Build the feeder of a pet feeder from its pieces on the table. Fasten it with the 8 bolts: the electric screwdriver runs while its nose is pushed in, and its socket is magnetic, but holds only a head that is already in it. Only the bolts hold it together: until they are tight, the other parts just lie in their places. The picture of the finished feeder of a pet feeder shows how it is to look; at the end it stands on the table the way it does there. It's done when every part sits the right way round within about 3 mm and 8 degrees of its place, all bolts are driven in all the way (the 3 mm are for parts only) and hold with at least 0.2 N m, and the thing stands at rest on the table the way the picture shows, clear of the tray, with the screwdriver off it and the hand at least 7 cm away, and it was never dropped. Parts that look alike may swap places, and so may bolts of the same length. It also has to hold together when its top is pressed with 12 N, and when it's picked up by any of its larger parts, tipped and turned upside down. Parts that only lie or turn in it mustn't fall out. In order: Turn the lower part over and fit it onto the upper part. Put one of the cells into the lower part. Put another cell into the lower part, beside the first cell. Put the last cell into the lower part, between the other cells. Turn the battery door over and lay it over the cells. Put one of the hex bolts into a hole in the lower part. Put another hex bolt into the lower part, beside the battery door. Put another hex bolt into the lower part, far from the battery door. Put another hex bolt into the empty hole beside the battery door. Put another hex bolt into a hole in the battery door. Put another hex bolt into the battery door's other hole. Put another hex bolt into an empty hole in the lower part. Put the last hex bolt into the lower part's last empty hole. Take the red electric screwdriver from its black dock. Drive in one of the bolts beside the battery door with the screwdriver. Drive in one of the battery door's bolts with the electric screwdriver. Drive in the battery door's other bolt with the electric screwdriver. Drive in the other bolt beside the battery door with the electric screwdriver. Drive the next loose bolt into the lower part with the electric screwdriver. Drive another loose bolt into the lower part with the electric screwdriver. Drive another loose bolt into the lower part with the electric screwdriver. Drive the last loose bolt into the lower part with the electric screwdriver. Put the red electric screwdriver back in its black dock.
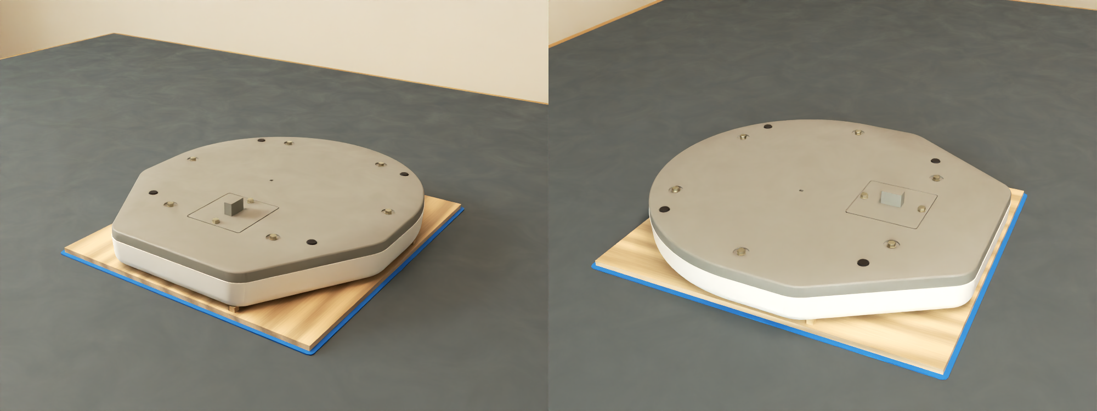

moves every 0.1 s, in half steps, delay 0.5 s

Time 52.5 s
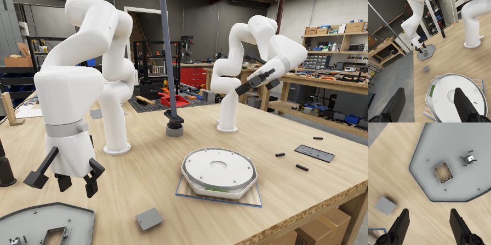C520 R434586350500600500404500529072e437478446 L554533421418543462483545588084e585477545

R482516486500538500500
R482516484498538499500
R482516484498536499500
R482516484500536500500
R482516486500538500500
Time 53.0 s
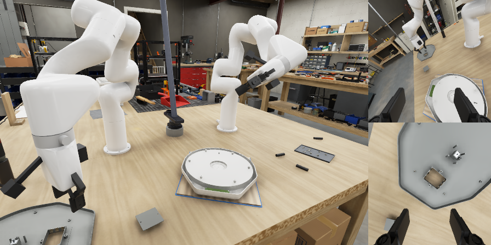C520 R430590346500600500420500560072e445482440 L554533421418543462483545588084e585477545

R484514487500536500500
R484514487500534500500
R487512486500528500500
R493508492500518500500
R494504495498510499500
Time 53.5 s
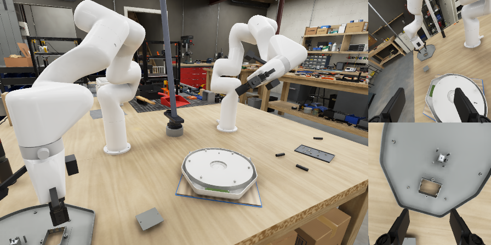C520 R425594342500600500445500584072e449487434 L554532421418543462483545587084e585477545

Re507504499
R500500500500502500500
hold
hold
hold
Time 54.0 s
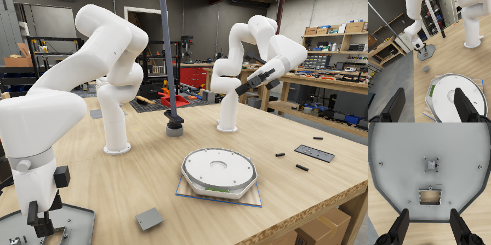C520 R422598339500600501470499595072e452491429 L554533421418543462483545588084e585477545

hold
hold
hold
hold
hold
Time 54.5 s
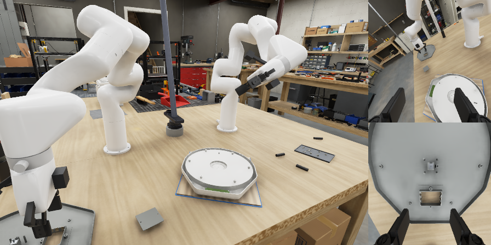C520 R421598338500600500472500596072e453491429 L554533421418543462483545588084e585477545

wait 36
R499502502
R497510501
R497520501
R499532502
R499540502499500502500
R496546503
R497542501
R497530501
R502520501
R500510500
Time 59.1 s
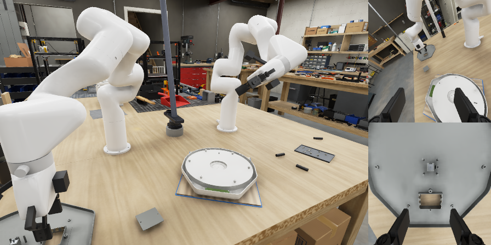C520 R421602339500600500472500596072e454493427 L554533421418543462483545588084e585477545

R500508500
hold
hold
R501498498500500500460
R500498500500500500460
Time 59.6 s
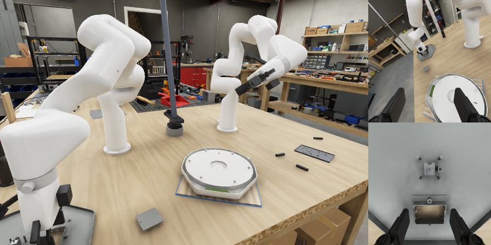C520 R421611339500600500472500596072e455496423 L554533421418543462483545588084e585477545

R500500500500500500460
R500500500500500500460
R500500500500500500460
R500500500500500500490
R500500500500500500490
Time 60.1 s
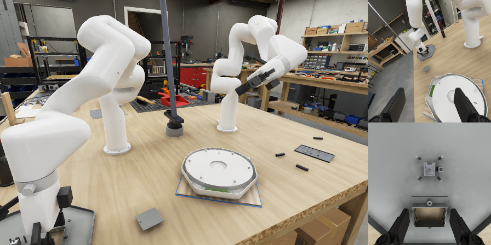C520 R421612339500600500472500596072e455497423 L554533421418543462483545588084e585477545

R500500500500500500490
hold
hold
hold
hold
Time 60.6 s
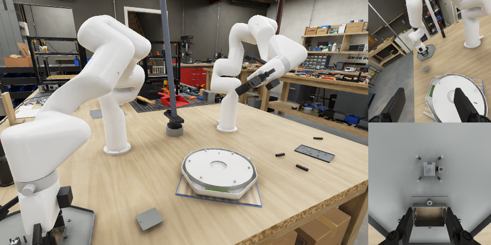C520 R421612339500600500472500596056e455497423 L554533421418543462483545588084e585477545

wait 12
R500494500
R500484500
R500468500
R502452501500500500500
R511438508504500497500
R519430515510502494500
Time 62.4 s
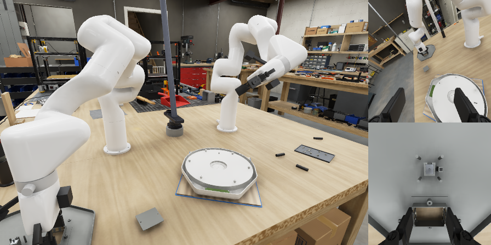C520 R421612339500600500472500596056e455497423 L554533421418543462483545588084e585477545

R535426528517504489500
R546422538523508483500
R554424544525508479500e478476525
R556422548527508478500
R560428550530508477500
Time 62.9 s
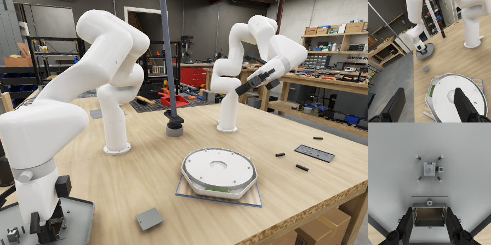C520 R421603340501600501473499596056e453492427 L554533421418543462483545588084e585477545

R560432550530510477500
R564440550530510477500
R567444549528508476500
R566450551529508475500
R562454550529510475500
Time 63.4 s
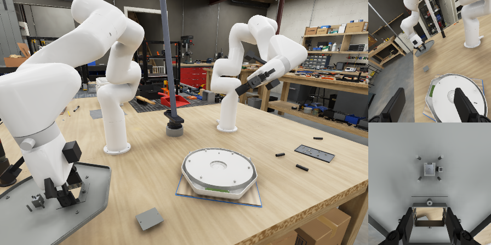C520 R433583350517597519478485596056e447485435 L554533421418543462483545588084e585477545

R564456550531510476500
R566456551531510476500
R568458551531510476500
R565460552529510475500
R566466551529510475500e498496508
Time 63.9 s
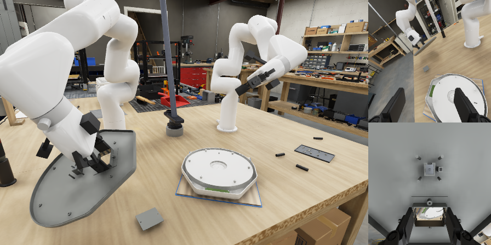C520 R450568363538584539481465592056e441482437 L554533421418543462483545588084e585477545

R564472550529510475500
R564476550529510475500
R567478549528510476500
R568484551530510477500
R563488551530510477500
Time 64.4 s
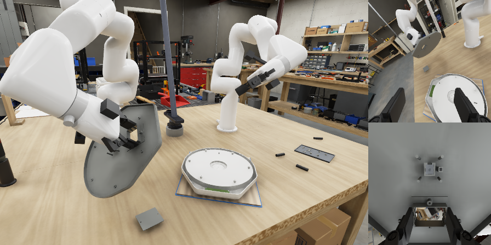C520 R466557376558561554480446582056e438481439 L554533421418543462483545588084e585477545

R560492550529510475500
R562494550529510475500 L498502499
R563502551530510477500 L492504498
R563508549528512476500 L485508494
R564512550528510476500 L476512490
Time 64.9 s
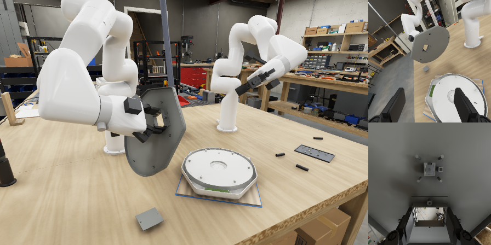C520 R483551389573532560474432568056e437479441 L554533421418543462483545588084e585477545

R562512546530512477500e545518487 L469514486
R562512546530510477500 L465516484
R561514548531510476500 L464520483
R555512542527512478500 L463518485
R551512540524510481500 L465518484
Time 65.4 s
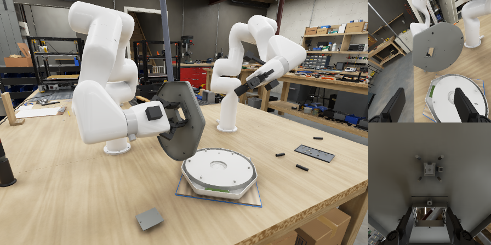C520 R500551402582499557463423552056e439480442 L553533420418543462483545588084e585476544

R540506532519506485500 L465516484
R524502519512504490500 L468516488
R511502510507502495500 L476512490
L486510493
hold
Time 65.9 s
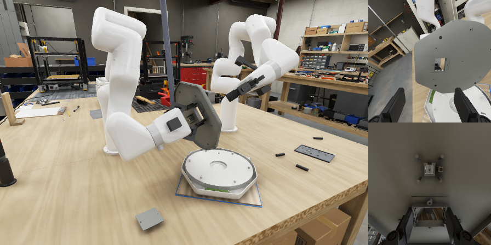C520 R515554414584469545451421536056e451485439 L544538416418543462483545588084e583475539

hold
hold
hold
hold
R500498500
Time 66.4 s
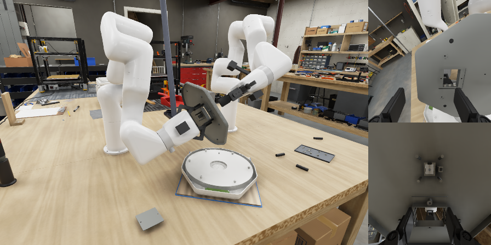C520 R521555419582458539446421530056e456489437 L537542413418543462483545588084e580475534

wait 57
L498500499
L495502497
L489506494
L478512491
L469516486
L464518486
L470516484
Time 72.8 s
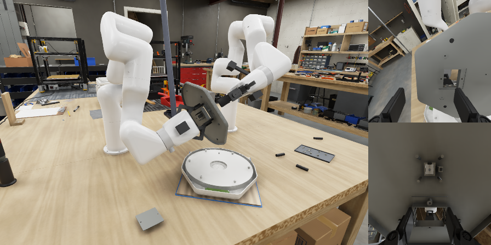C520 R521555419582458539446422530056e456488437 L537542413418542462483545587084e580475534

L477512488
L482510491
L491506495
L492504498
hold
